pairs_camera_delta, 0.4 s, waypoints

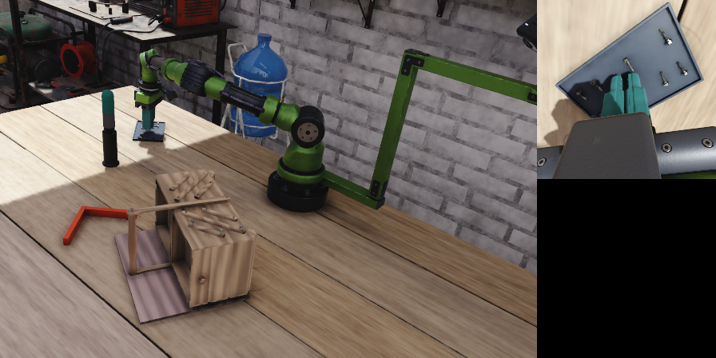R -397 -181 1619, -17 83 53, 28 -48 83, 6. Camera 708, 12 -87 -49

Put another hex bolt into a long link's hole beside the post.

position x=+15 y=+9 z=-12 rotation rx=-4.4 ry=+12.0 rz=+4.6 grip=-6
